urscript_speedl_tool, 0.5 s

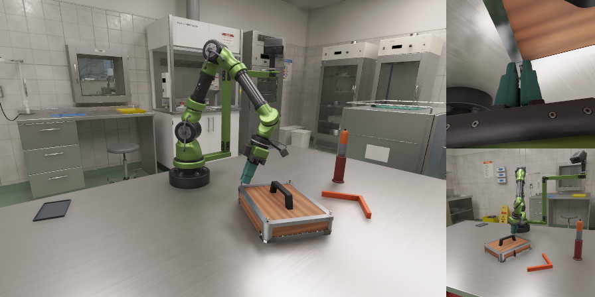R 81 303 767, -34 94 -7, 14 -2 -99, 8. Camera 386, 0 25 97, 100 -1 0

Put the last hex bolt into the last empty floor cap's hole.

speedl(in_tool([0.003, 0.000, 0.008, 0.00, 0.00, 0.00]), a=5)
rq_move(236)
